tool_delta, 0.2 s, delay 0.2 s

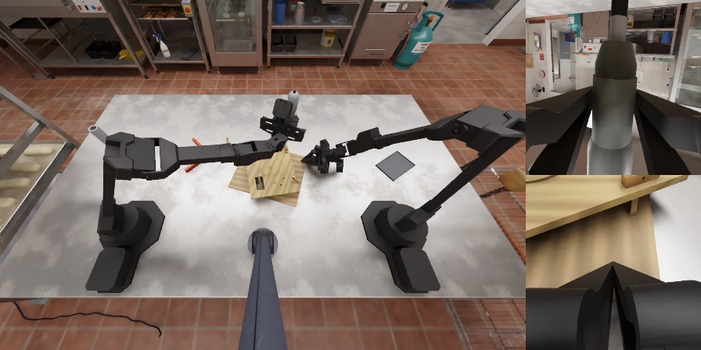R 179 633 437, -73 67 17, 23 1 97, 0. L 101 436 500, 42 16 89, -91 1 42, 29. Head 0 60. Camera 1412, 0 87 50, 100 0 0

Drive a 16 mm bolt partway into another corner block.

R500500500500500500500 L498500500500500500490
